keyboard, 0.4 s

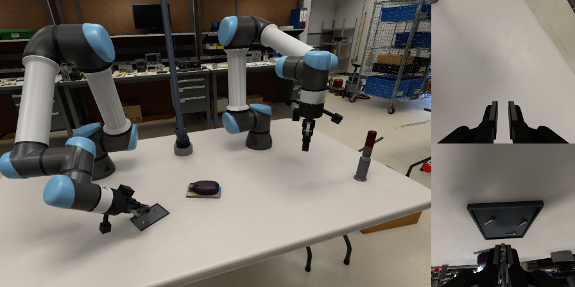R -263 525 622, 48 68 56, -72 -6 69, 6. L 302 357 738, 1 100 0, -39 0 -92, 14. Camera 581, -2 43 91, 100 4 0

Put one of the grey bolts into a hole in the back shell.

R> d24 r39 w16 i1 q3 j13 x6
